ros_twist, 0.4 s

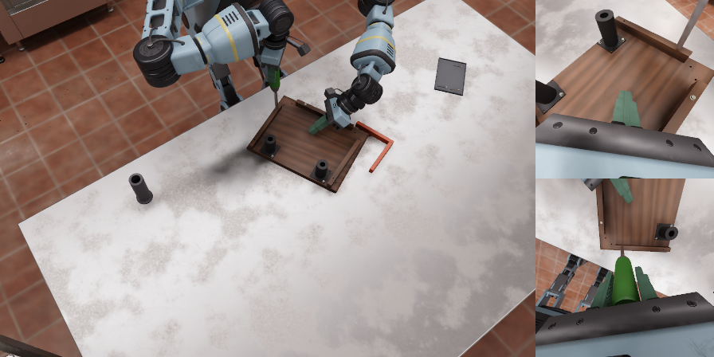R 409 -152 968, -1 0 -100, 64 -77 -1, 36. L 543 -93 792, -24 -69 -69, -81 53 -25, 0. Base. Camera 1117 -696 1961, -39 29 -88, 59 81 1

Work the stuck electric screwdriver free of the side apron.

right_twist: {linear: {x: 0.000, y: 0.000, z: 0.000}, angular: {x: 0.00, y: 0.00, z: 0.00}}
right_gripper: {position: 0.036}
left_twist: {linear: {x: 0.000, y: 0.000, z: 0.000}, angular: {x: 0.00, y: 0.00, z: 0.00}}
left_gripper: {position: 0.000}
cmd_vel: {linear: {x: 0.000, y: 0.000}, angular: {z: 0.000}}
